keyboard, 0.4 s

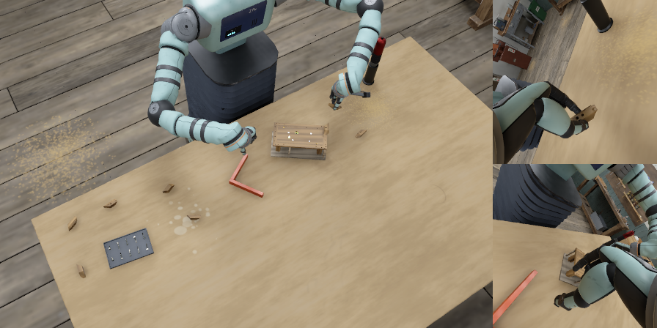R 7 1339 885, 7 100 -4, 48 0 88, 32, tips 13 9 105, 13 71 106, 5 37 61. L 331 1405 1111, -10 97 -22, 12 -20 -97, 5, tips 13 -27 104, 14 -52 105, 6 -38 52. Base. Camera 1492, 0 86 52, 100 0 0

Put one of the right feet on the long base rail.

R> d7 r11 w5 i10 e11 l5 z4 thumb 0 1 0 index 0 -2 0 L> a33 r25 s23 k10 e4 j13 x5
